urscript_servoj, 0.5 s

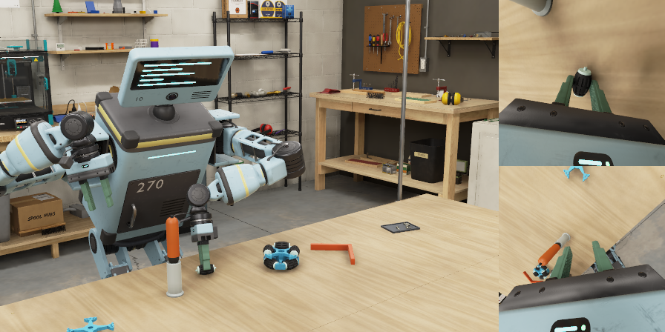R joints 101 75 -39 127 -76 106 97, 392 -337 272, 16 15 -97, -67 -71 -23, 39. L joints 117 10 -109 120 -125 77 7, 393 -28 26, 34 -12 -93, -87 33 -36, 32. Torso joints 362. Base. Camera 1826 -922 707, -78 58 -22, 60 80 -1
servoj([1.7673, 1.3066, -0.6845, 2.2187, -1.3218, 1.8416, 1.6878]) # right
rq_move(165) # right
servoj([2.0423, 0.1764, -1.8938, 2.0871, -2.1746, 1.3380, 0.1148]) # left
rq_move(182) # left
set_torso([0.362])
set_base([0.000, 0.000, 0.0000])

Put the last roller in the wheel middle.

servoj([1.7749, 1.3036, -0.6812, 2.2184, -1.3190, 1.8483, 1.6908]) # right
servoj([2.0509, 0.1702, -1.9370, 2.1395, -2.3043, 1.3574, 0.2076]) # left
rq_move(156) # left
set_torso([0.360])
set_base([0.000, 0.000, -0.0001])
